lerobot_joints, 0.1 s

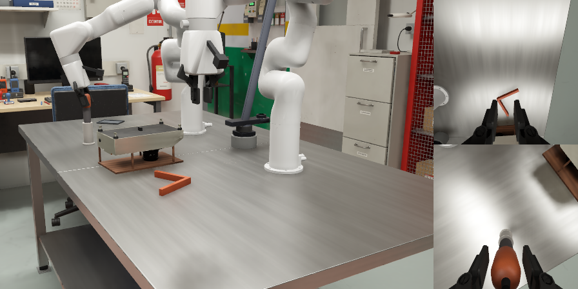R joints -127 -31 111 105 32 85 -177, 519 -337 178, -27 15 -95, 50 86 0, 52. L joints 5 -15 -23 121 -6 73 -106, 441 481 290, 0 0 -100, 100 0 0, 25. Camera 983 1499 439, -48 -84 -23, -87 50 0
{"right_j1.pos": -126.6, "right_j2.pos": -30.6, "right_j3.pos": 110.6, "right_j4.pos": 104.8, "right_j5.pos": 32.2, "right_j6.pos": 84.8, "right_j7.pos": -176.5, "right_grip.pos": 58, "left_j1.pos": 4.6, "left_j2.pos": -14.9, "left_j3.pos": -23.4, "left_j4.pos": 120.8, "left_j5.pos": -6.4, "left_j6.pos": 72.8, "left_j7.pos": -106.3, "left_grip.pos": 28}

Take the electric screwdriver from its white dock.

{"right_j1.pos": -126.9, "right_j2.pos": -30.3, "right_j3.pos": 111.5, "right_j4.pos": 105.7, "right_j5.pos": 32.2, "right_j6.pos": 83.5, "right_j7.pos": -176.5, "right_grip.pos": 58, "left_j1.pos": 4.7, "left_j2.pos": -14.7, "left_j3.pos": -23.4, "left_j4.pos": 120.7, "left_j5.pos": -6.4, "left_j6.pos": 72.9, "left_j7.pos": -106.2, "left_grip.pos": 28}
